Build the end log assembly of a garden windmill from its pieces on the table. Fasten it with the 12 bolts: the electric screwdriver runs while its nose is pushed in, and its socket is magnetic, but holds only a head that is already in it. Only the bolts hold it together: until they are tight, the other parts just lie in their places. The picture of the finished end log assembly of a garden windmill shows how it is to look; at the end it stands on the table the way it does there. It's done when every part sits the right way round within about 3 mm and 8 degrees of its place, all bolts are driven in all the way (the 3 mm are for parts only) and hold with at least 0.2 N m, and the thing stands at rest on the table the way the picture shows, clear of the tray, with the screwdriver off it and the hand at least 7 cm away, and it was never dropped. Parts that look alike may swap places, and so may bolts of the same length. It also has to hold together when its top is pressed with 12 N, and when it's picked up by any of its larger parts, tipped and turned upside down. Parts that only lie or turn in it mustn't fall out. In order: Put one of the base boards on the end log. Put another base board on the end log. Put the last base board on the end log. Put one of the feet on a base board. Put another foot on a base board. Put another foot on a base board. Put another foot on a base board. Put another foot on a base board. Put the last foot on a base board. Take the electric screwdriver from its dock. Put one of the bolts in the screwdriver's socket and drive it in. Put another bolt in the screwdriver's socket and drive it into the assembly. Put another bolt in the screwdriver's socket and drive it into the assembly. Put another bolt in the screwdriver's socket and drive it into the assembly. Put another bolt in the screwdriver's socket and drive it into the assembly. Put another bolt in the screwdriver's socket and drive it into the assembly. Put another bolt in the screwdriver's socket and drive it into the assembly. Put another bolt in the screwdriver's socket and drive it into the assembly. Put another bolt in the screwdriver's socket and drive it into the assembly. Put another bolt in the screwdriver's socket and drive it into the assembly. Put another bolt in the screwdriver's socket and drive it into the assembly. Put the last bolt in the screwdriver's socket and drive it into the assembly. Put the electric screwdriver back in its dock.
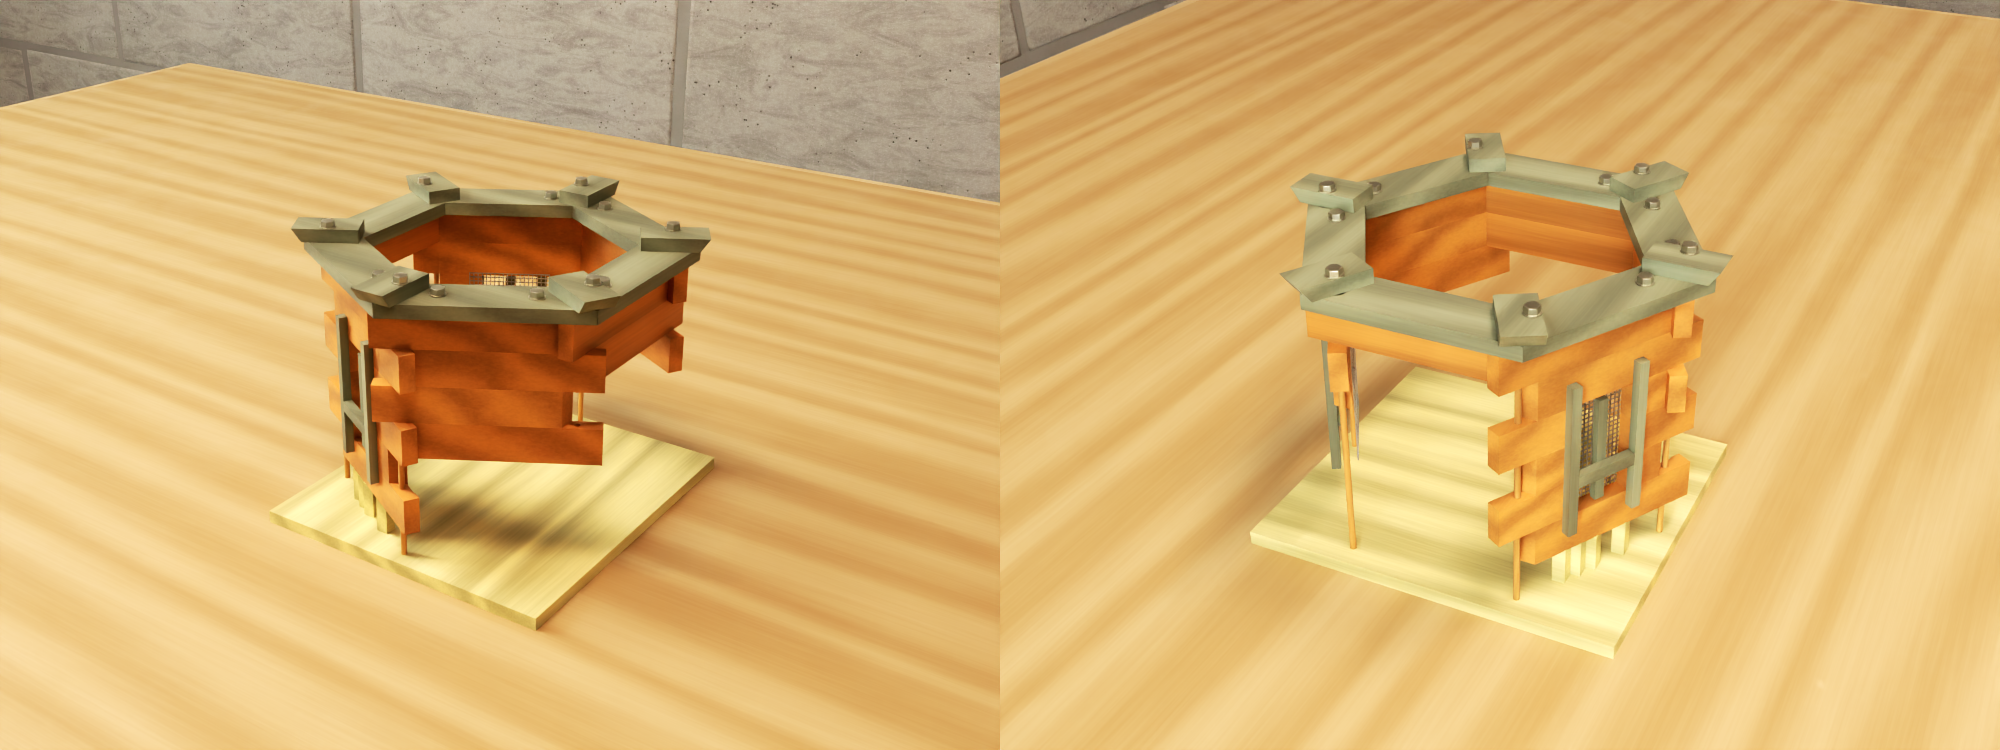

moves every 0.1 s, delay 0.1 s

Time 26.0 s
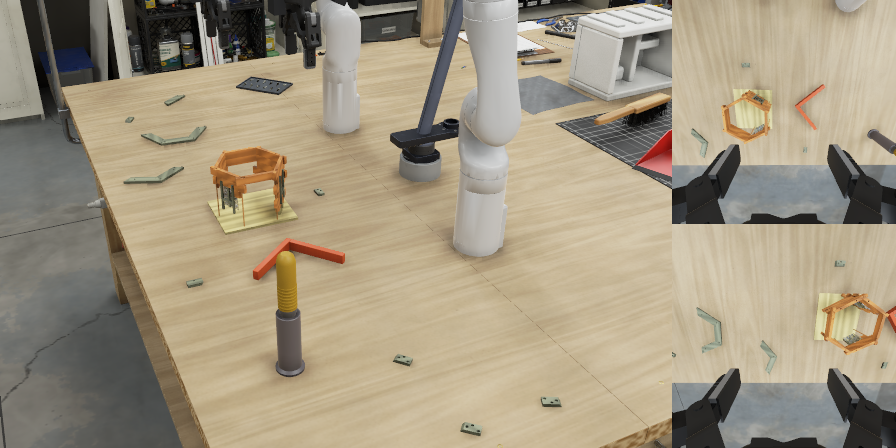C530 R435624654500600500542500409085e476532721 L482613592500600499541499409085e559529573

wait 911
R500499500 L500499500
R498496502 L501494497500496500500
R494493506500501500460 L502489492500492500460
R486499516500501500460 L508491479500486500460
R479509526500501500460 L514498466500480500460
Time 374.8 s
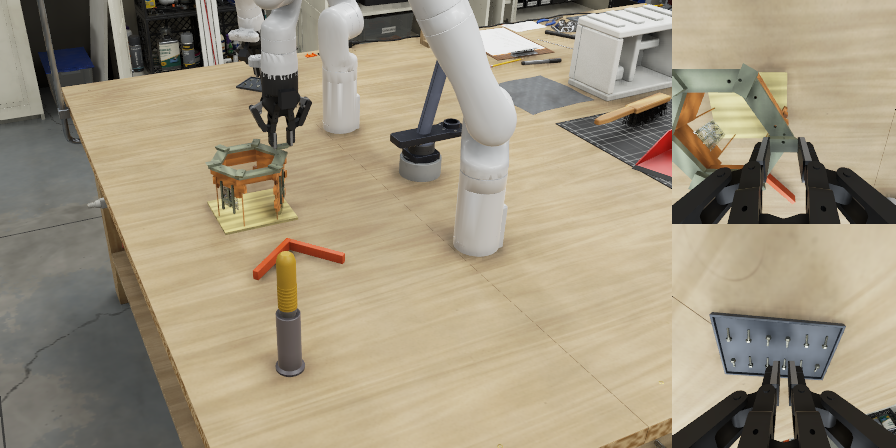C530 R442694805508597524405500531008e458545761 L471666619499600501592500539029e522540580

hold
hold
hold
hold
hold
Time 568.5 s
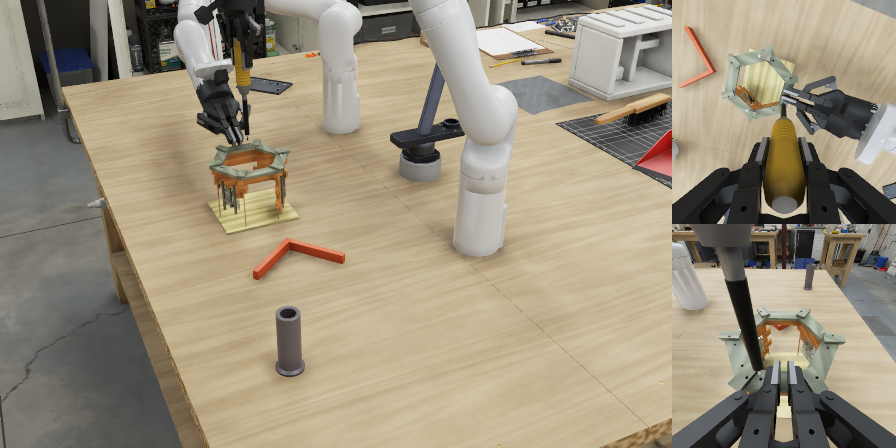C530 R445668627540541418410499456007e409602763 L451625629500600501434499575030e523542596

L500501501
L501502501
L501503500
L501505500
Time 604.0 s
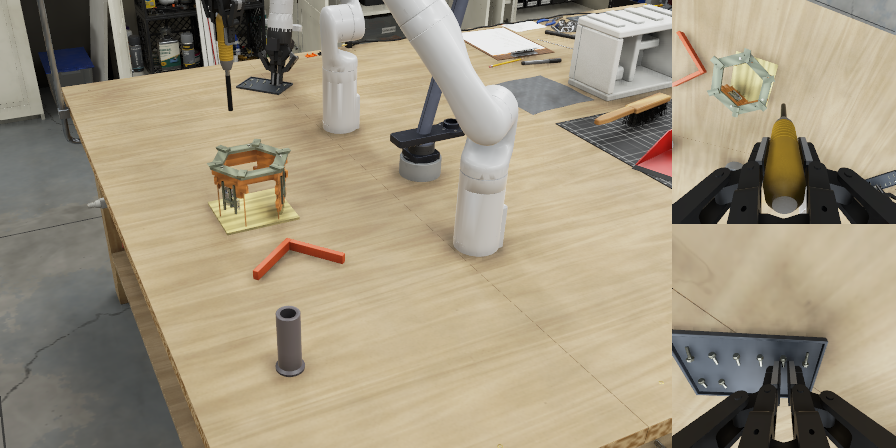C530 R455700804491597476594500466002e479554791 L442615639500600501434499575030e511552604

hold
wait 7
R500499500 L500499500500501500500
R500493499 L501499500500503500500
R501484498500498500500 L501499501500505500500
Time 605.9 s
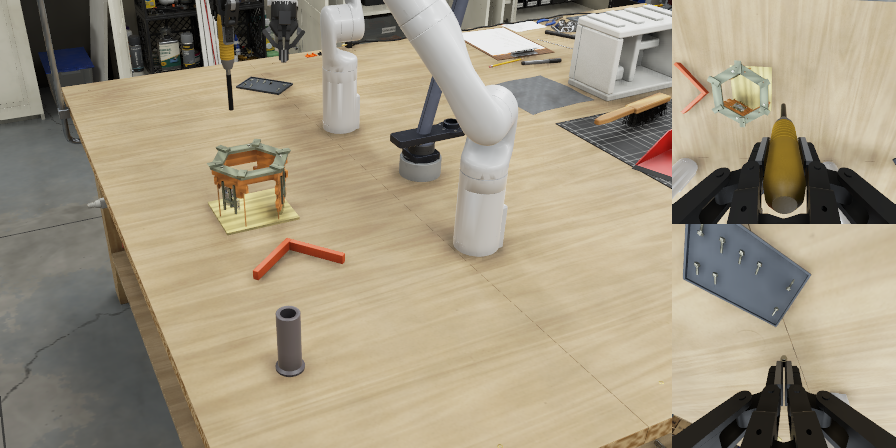C530 R463676789499594467598507517001e489541775 L442615639500600501456499590030e511551603

R510478465492473506500
R508480463493473507500
R507482462492473508500
R507483462492473508500
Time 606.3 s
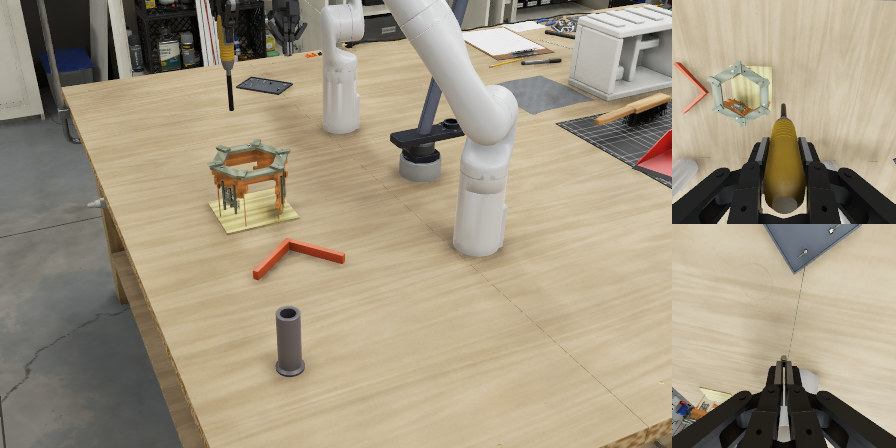C530 R467667774506591459582519553001e494536766 L442615639500600501456499590030e511551603

R505486462491474508500e508496489
R503488460491475509500
R504488458490475510500
R503489458490475510500
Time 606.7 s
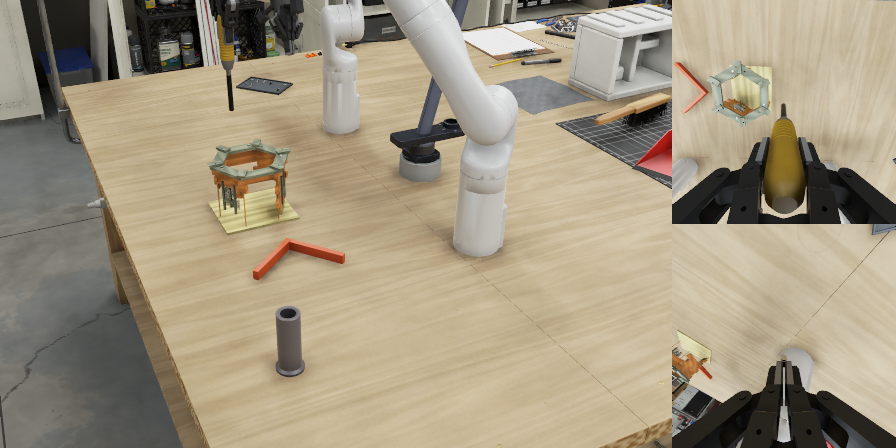C530 R469661758512587452553536577001e497534760 L442615639500600501456499590030e511551603

R501491459489476510500
R498493460489476511500
R495496459489476512500
R493498458489477512500e496503510
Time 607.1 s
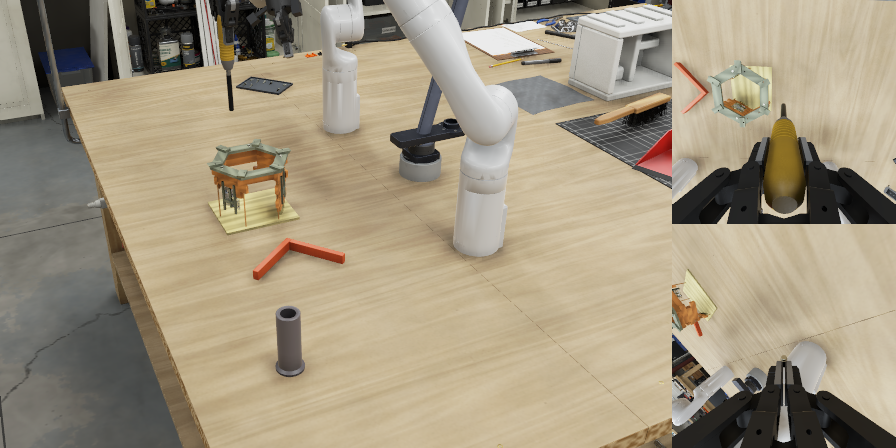C530 R468658740518582445516553583001e497533756 L442615639500600501456499590030e511551603

R492499459488478513500
R491500460487478514500
R491500459487478514500
R490500458487479514500
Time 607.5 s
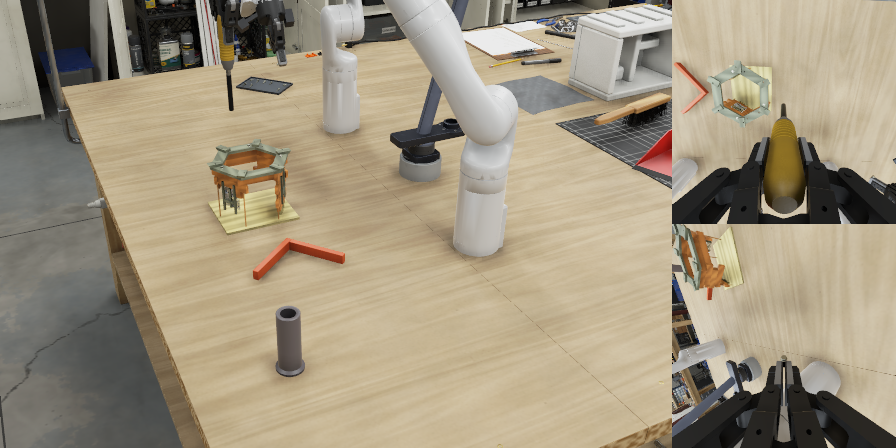C530 R465657723523575438477566572001e494534761 L442615639500600501456499590030e511551603

R489501458486480515500
R487503459486480515500
R484505460486481515500
R483507461485481516500
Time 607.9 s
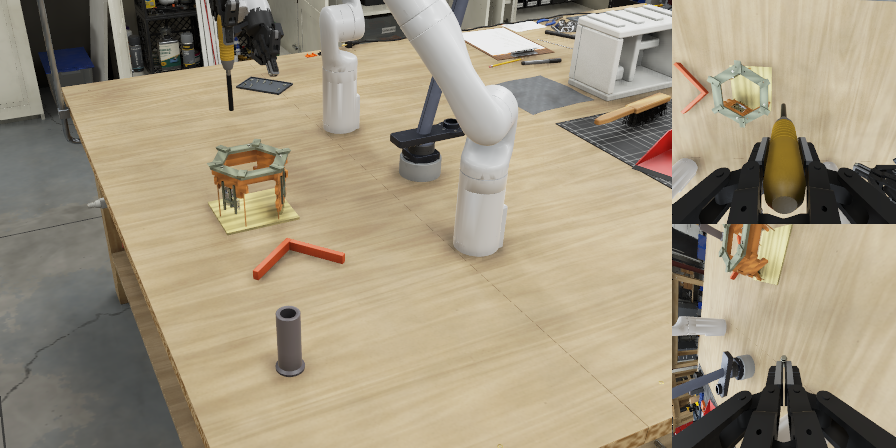C530 R460658705528568433444569546001e485540772 L442615639500600501456499590030e511551603

R481507462485482517500
R481507463485483517500
R481507463485483517500
R482507463484484517500
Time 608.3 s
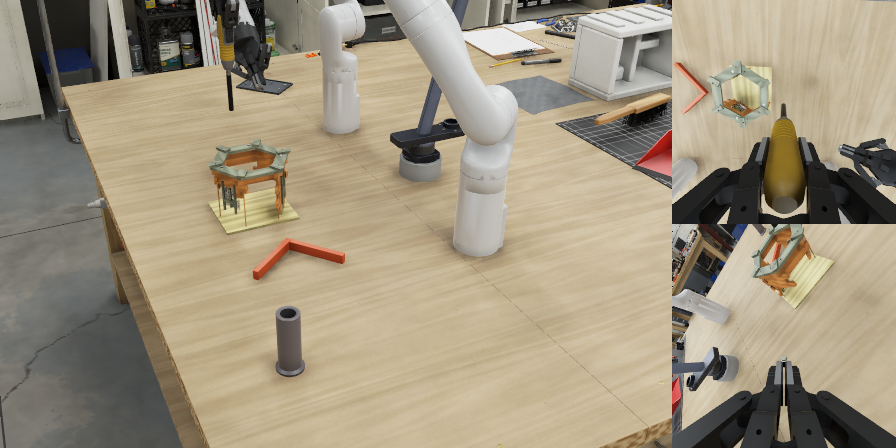C530 R452661689533560427420559513001e466553784 L442615639500600501456499590030e511551603

R483507462484484518500
R482508462484485518500
R482507462483485518500
R482507462483486518500
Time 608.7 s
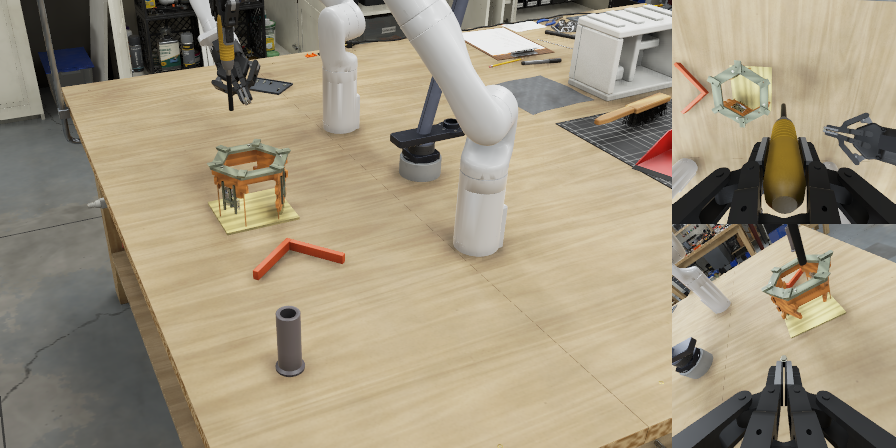C530 R446664675536553423409539484001e445572790 L442615639500600501456499590030e511551603

R484507463484488518500
R486506463486490516500
R488504463489492512500
R492500464493495508500
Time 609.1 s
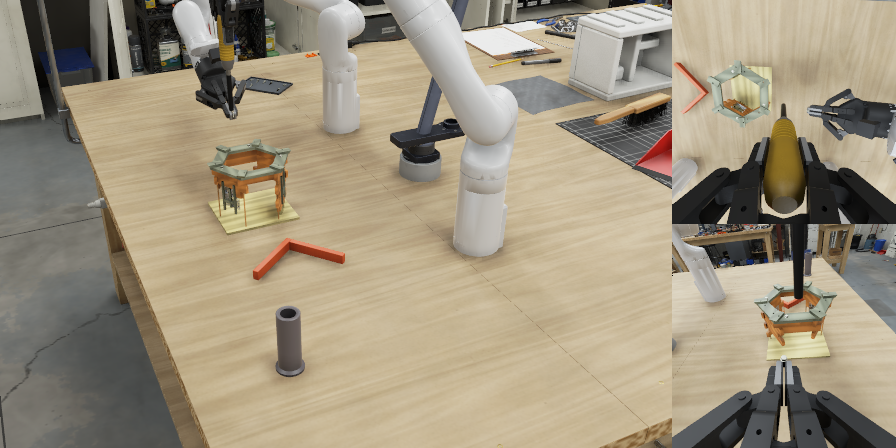C530 R438667657540543419409506459001e428592788 L442615639500600501456499590030e511551603

R499494467
R505491472
R506492482
R504495491
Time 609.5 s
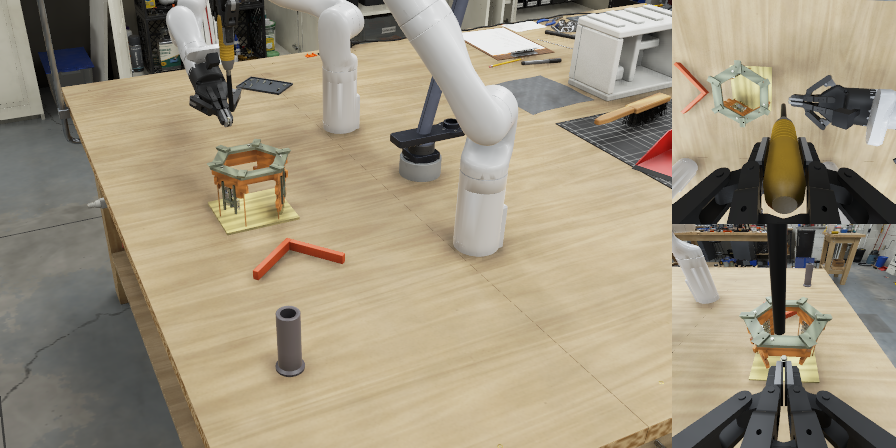C530 R438664643540542418410499455001e419596779 L442615639500600501456499590030e511551603

R502497496
hold
hold
hold
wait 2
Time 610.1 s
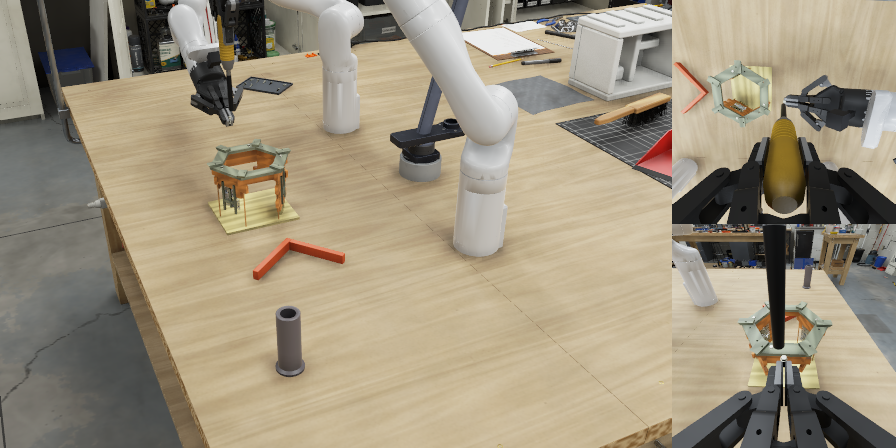C530 R439663642540541418410499456001e418595777 L442615639500600501456499590030e511551603

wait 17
L499501500500501500500
L497504500
L496507500500502500500
L498507499500502500500
L500504500500502500500
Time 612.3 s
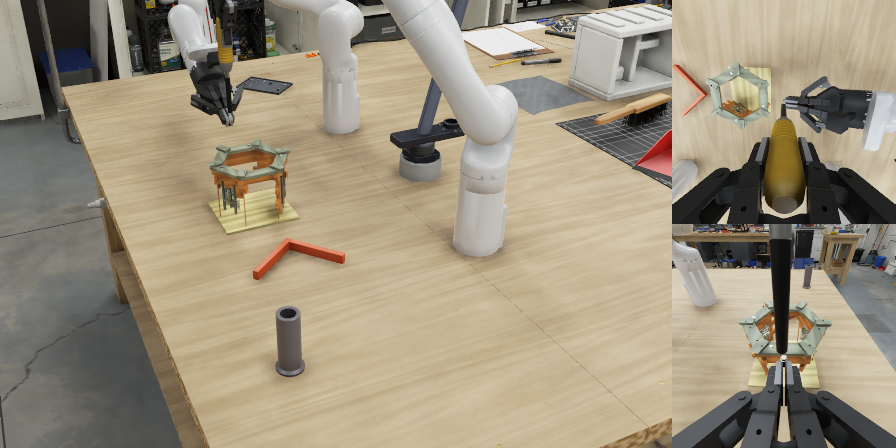C530 R439663642540542418410500456001e418595777 L441616639500600501457499590030e510552603

L500501500
hold
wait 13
L501500501
L501500501499500501500
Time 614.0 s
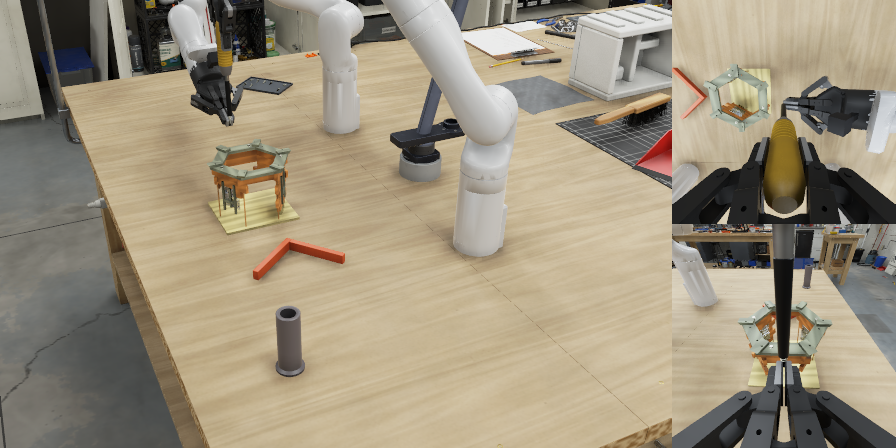C530 R439663642540541418410500456001e418595777 L441618639500600501459499591030e510552603

hold
L501499501
hold
hold
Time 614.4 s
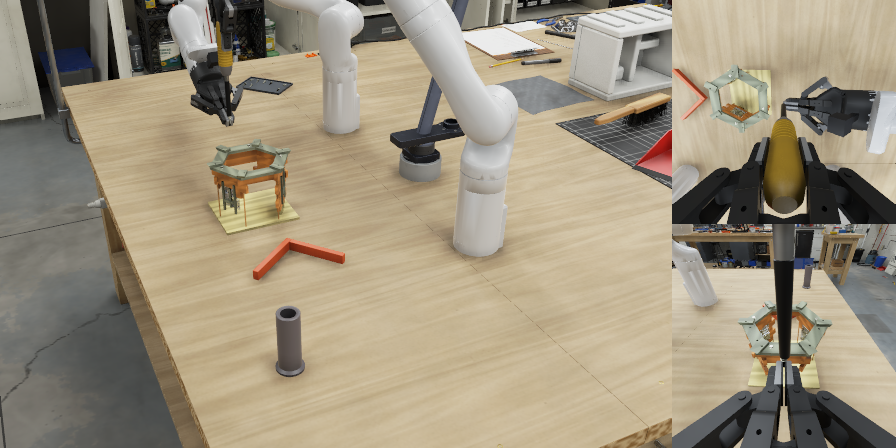C530 R439663642540541418410500456001e418595777 L441618639499600500459500591030e511551603

L500499500
hold
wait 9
L500500500
L500502500
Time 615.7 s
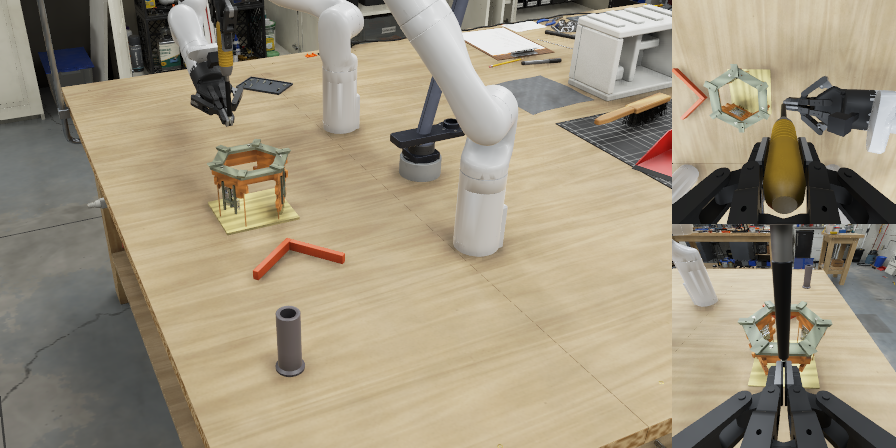C530 R439663642540541418410500456001e418595777 L441618639499600500459500591030e511551604

L501503500
L500502500
L500500500
hold
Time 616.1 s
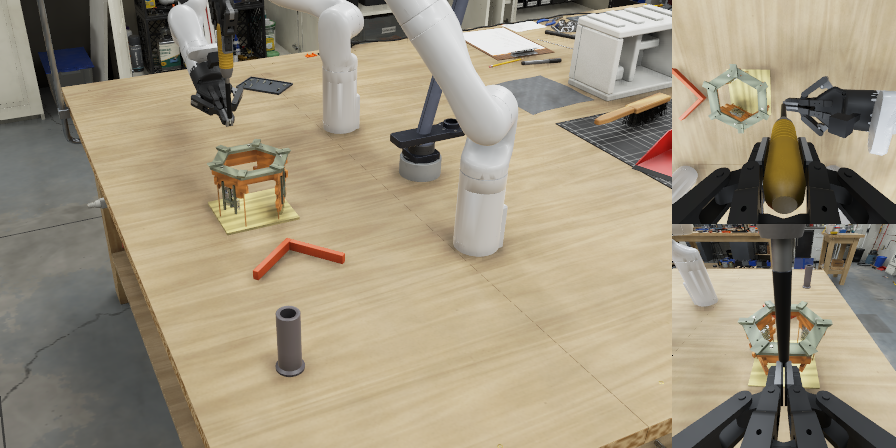C530 R439663642540541418410500456001e418595777 L441620639499600500459499591030e511551603

hold
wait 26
R500499500500500500514
R500500500500500500503
hold
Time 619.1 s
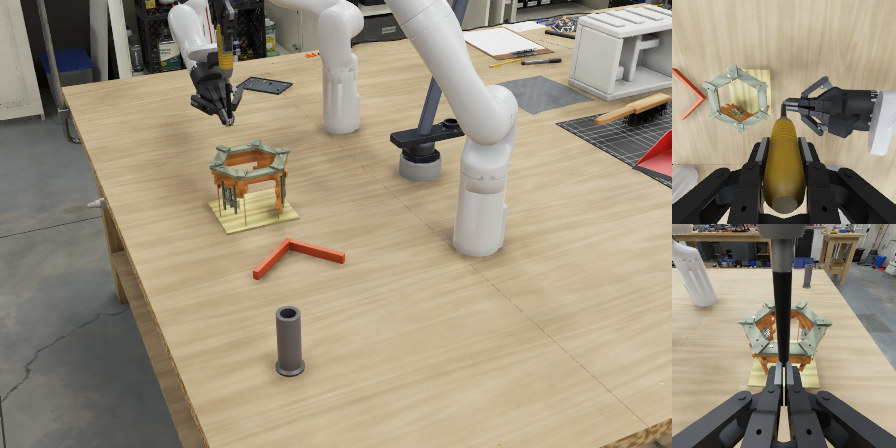C530 R439664642540542418410500456001e418595777 L441620639499600500459500591030e511551603

R500503500
R500506500
R500507500 L500498497500498500500
R499507499 L499498491500495500500
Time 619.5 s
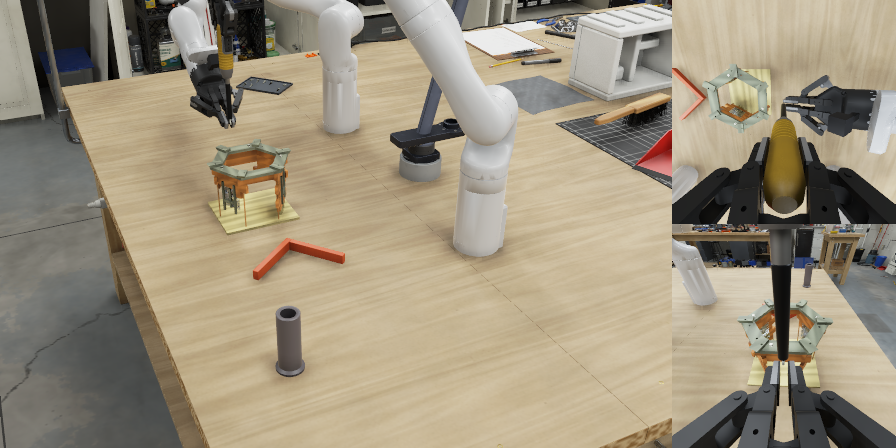C530 R439665642540542418410500456008e418596777 L441620639499600500459500591030e511551603

R500505499 L497498480501494500500
L496498471501493500500
R502500498 L495497462500493500500
R503500493 L496497458500494500500
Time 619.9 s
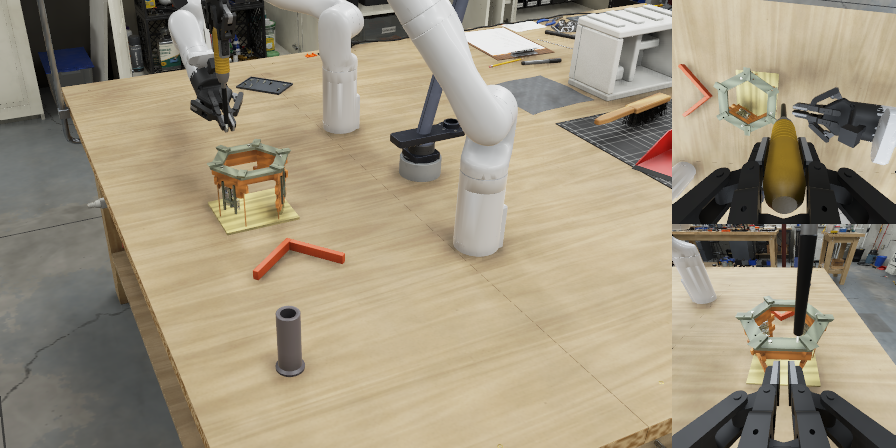C530 R439667641540542418410500456008e417598777 L440619630499600500450499587030e512549600

R507500487 L496500459500493500500
R511500482 L495505465500493500500
R512500480 L496509474500494499500
R513500478 L498510480500493500500
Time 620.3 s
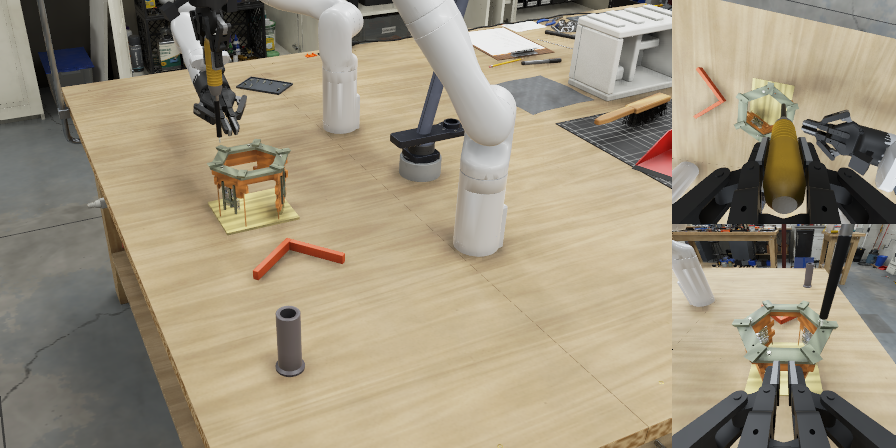C530 R442667635540542418410500456008e414598772 L438621614499600500442499582030e514546592

R509501481 L500509487500493500500
R507501486 L500507493500494500500
R502502493 L499504496500495500500
R502503497
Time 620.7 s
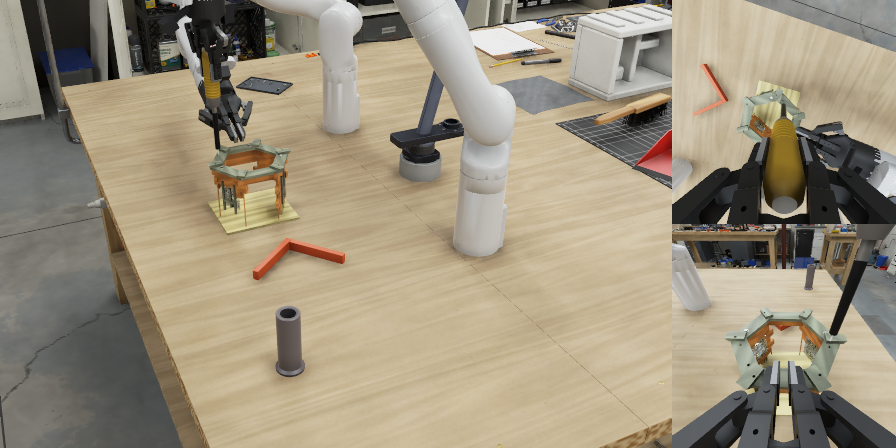C530 R446667628540542418410500456008e410599765 L438625609500600501435499576030e514546590

hold
hold
L501499500
hold
L500499500
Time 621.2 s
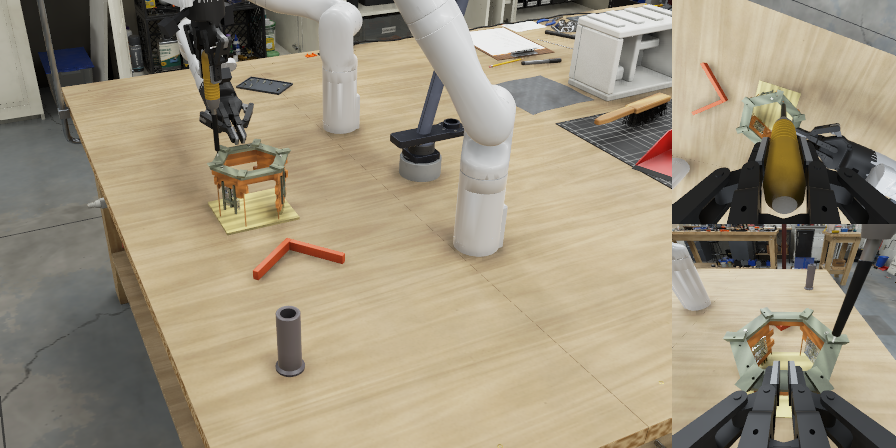C530 R446668628540542418410500456008e410600764 L438625609499600501434499575030e514546590

hold
hold
hold
hold
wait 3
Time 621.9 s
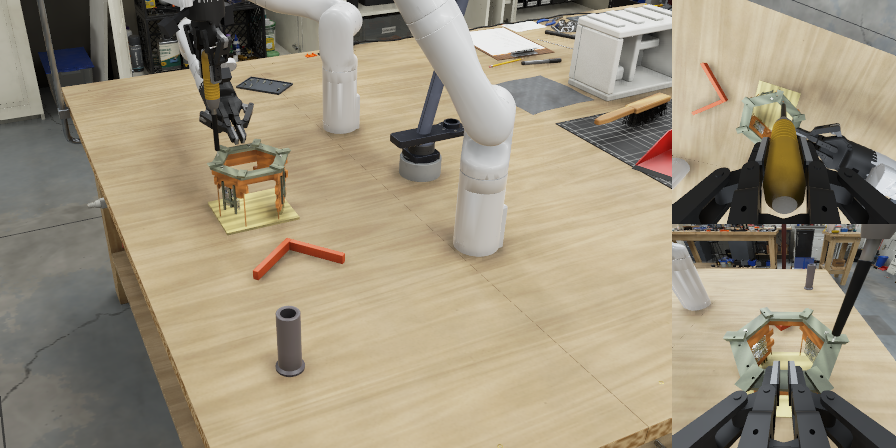C530 R446668628540542418410500456008e410600764 L438625609499600501434499575030e514546590

hold
hold
hold
hold
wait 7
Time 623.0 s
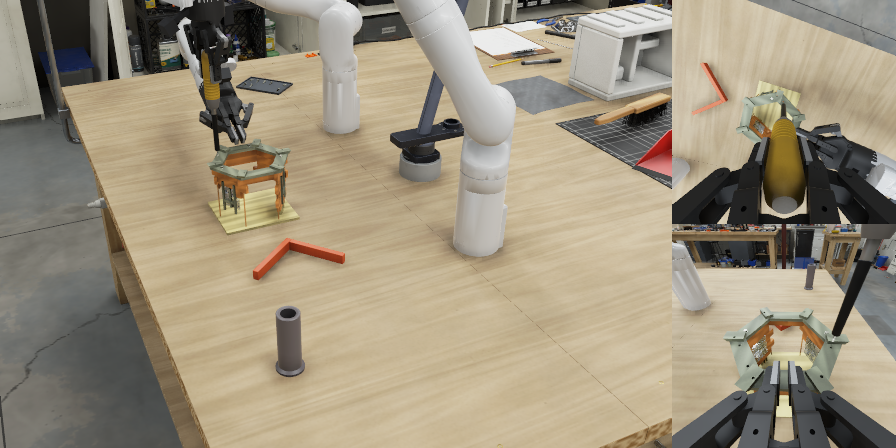C530 R446668628540542418410500456008e410600764 L438625609499600501434499575030e514546590

L498500498501500499500
L497501497
L498504498
L500505501
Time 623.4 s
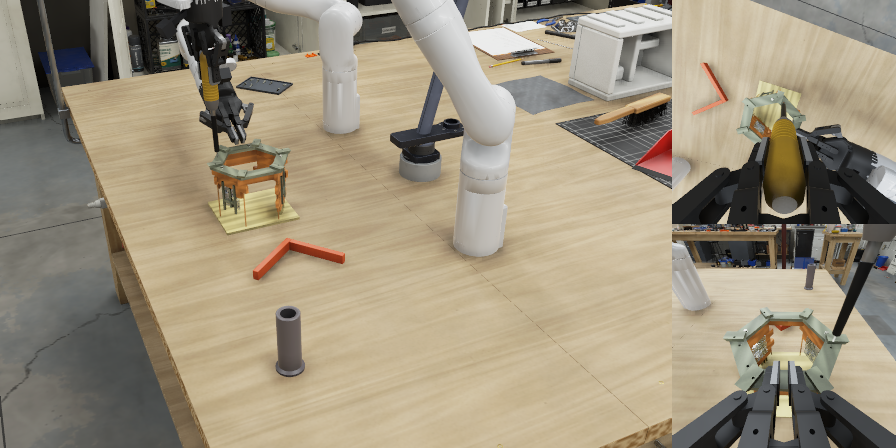C530 R446668628540542418410500456008e410600764 L437626608500600502434499575030e513546589

L500505501
L500503500
hold
hold
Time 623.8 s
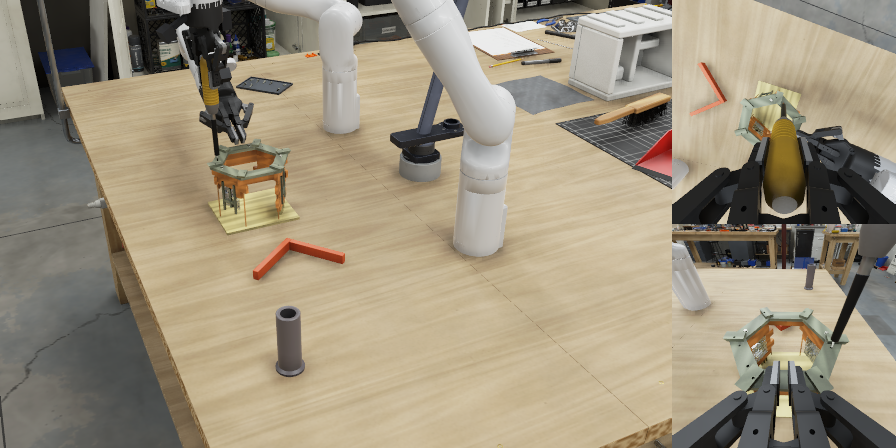C530 R446668628540542418410500456008e410600764 L437628608500600502434499575030e513546589

hold
hold
hold
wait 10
L500500499501500500500
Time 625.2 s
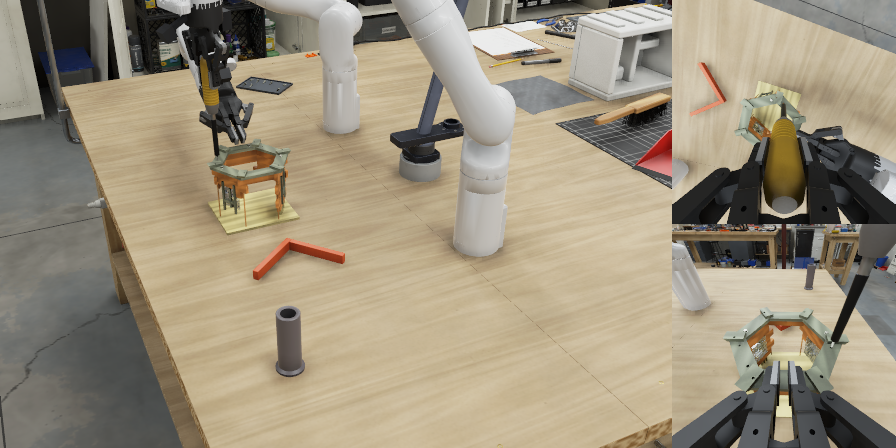C530 R446668628540542418410500456008e410600764 L437628608500600502434499575030e513546589

L500500498
L500500498
hold
hold
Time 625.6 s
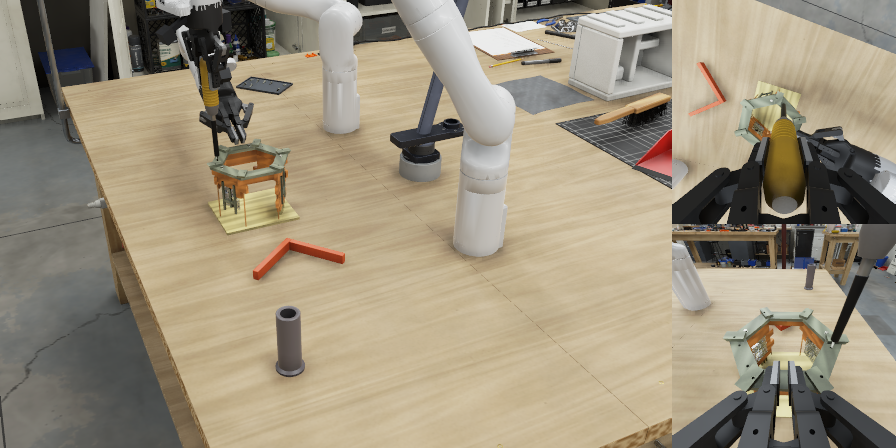C530 R446668628540542418410500456008e410600764 L437628608500600503434498575030e513546588

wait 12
L500500500
L500501500
L500502500
hold
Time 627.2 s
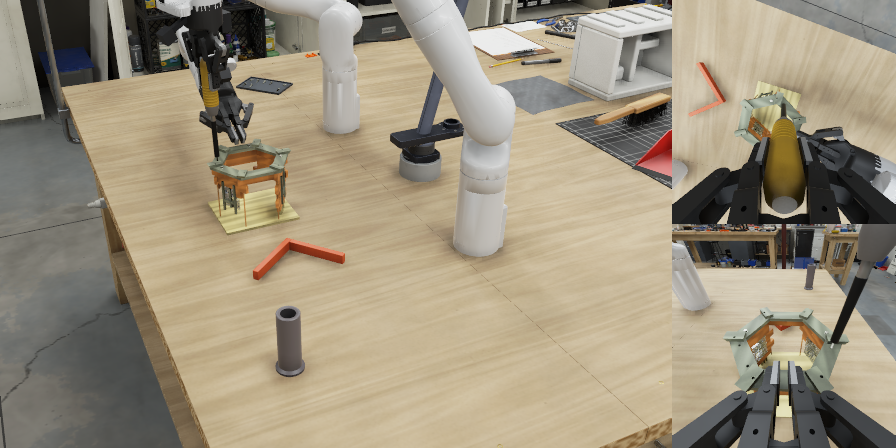C530 R446668628540542418410500456008e410600764 L437628608500600502434498575030e513546589

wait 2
L500500500
L500501500
L500502500
L500504500
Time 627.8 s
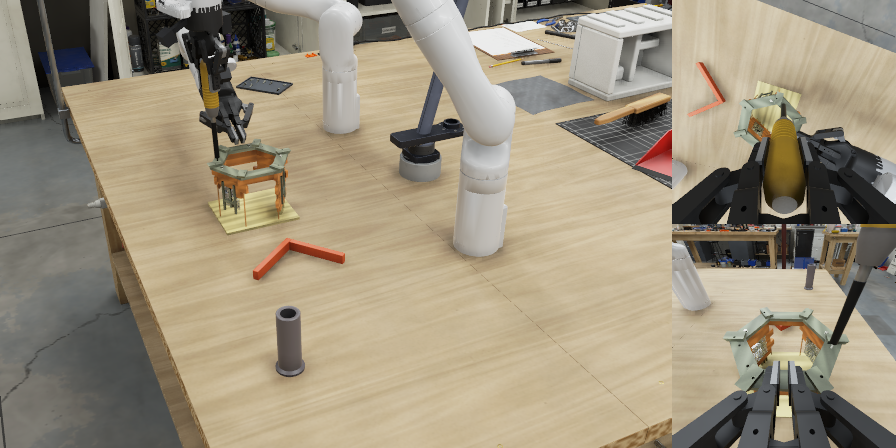C530 R446668628540542418410500456008e410600764 L437629608500600502434498575030e513546589

L500503500
hold
L500500500
hold
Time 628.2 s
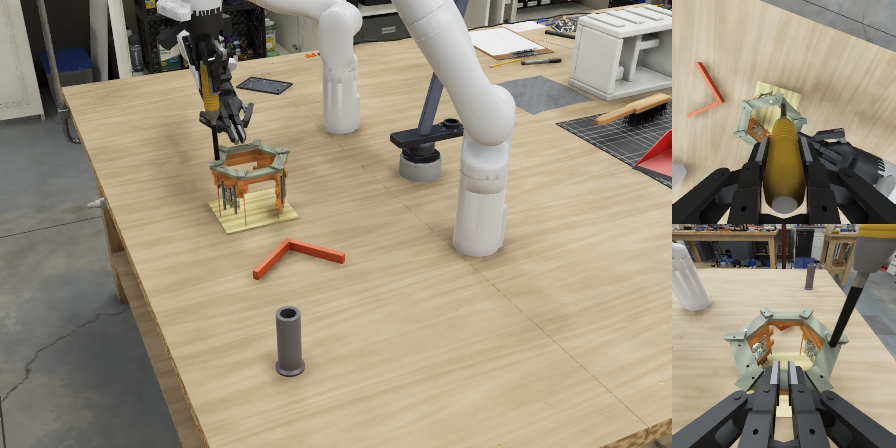C530 R446668628540542418410500456008e410600764 L437630608500600503434498575030e513546589

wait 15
R500501500 L500501500
R500503500 L500502500
R500505500 L500504500
R500505500 L500506500
R500504500 L500507501
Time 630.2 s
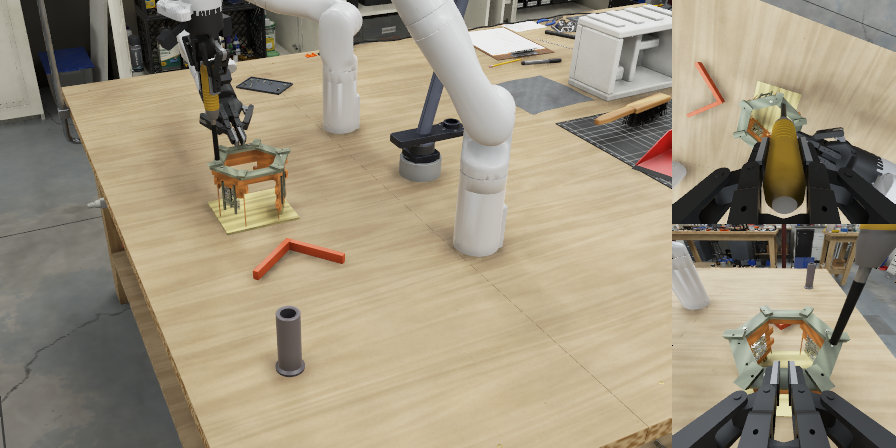C530 R446669628540542418410500456008e409601764 L437631608500600503434498575030e513546589

R499504500 L500507501
hold
L501506500
hold
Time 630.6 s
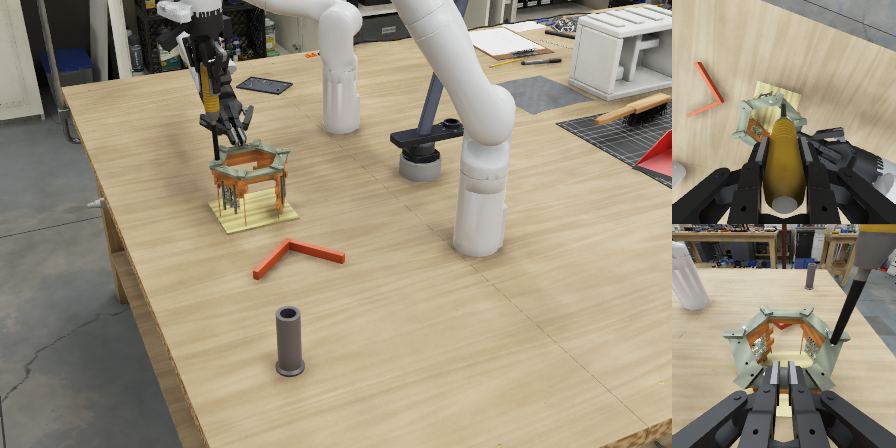C530 R446669628540541418410500456008e409602764 L437631608500600502434498575030e513546589

L501506500
hold
L500507500
hold
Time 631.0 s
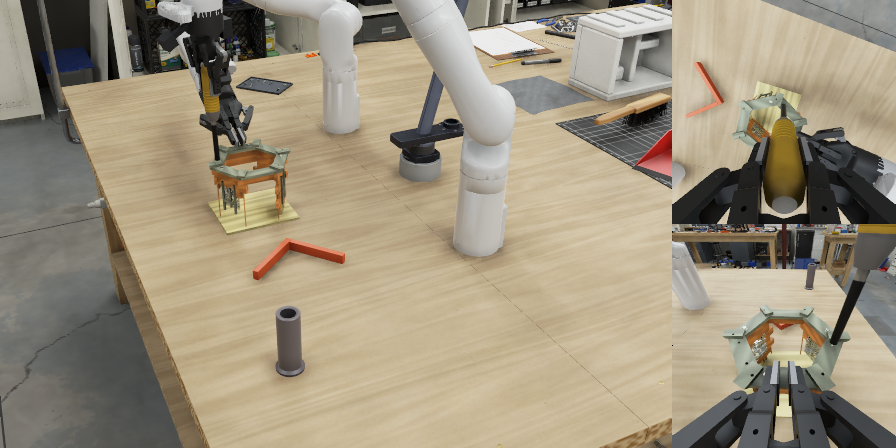C530 R446669628540541418410500456008e409603764 L437631608500600502434498575030e513546589

L500507501
L501507501
L501507500
hold
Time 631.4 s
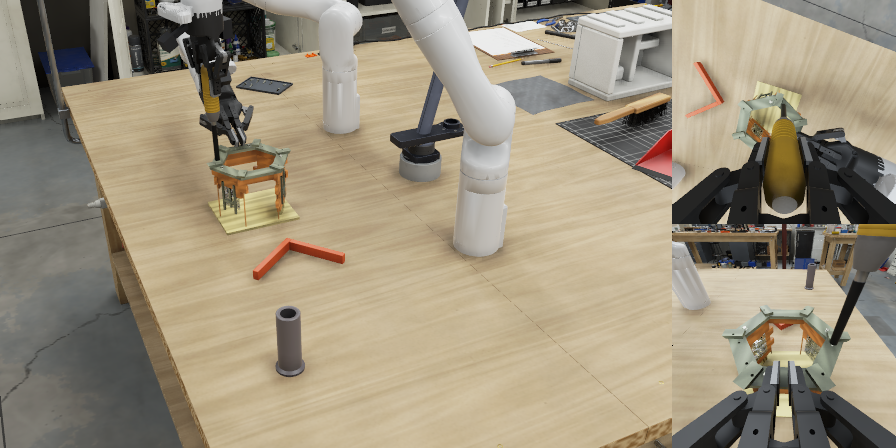C530 R446669628540541418410500456008e409603764 L437632608500600502434498575030e513546589

L500507500
hold
hold
hold
